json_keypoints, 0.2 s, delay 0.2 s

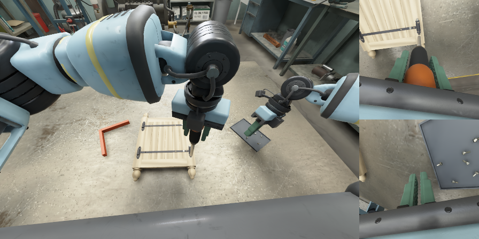R 451 -305 825, -16 38 -91, 30 -86 -41, 7. L 384 -65 963, 0 0 -100, -41 -91 0, 37. Base. Head -5 52. Camera 204 -7 1260, 61 -5 -79, -9 -100 0
{"right": {"points": [470.3, -351.2, 934.4, 447.3, -293.5, 830.8, 455.5, -316.9, 819.6]}, "left": {"points": [384.5, -65.4, 1083.0, 372.3, -91.1, 962.9, 395.9, -38.7, 963.1]}, "base": [0.0, 0.0, 0.000], "head": [-0.087, 0.907]}

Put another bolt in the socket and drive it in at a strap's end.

{"right": {"points": [479.4, -382.4, 936.1, 453.0, -351.2, 822.4, 451.7, -379.5, 818.5]}, "left": {"points": [384.6, -65.4, 1083.7, 380.0, -74.0, 963.7, 388.2, -55.7, 963.7]}, "base": [0.0, 0.2, 0.000]}
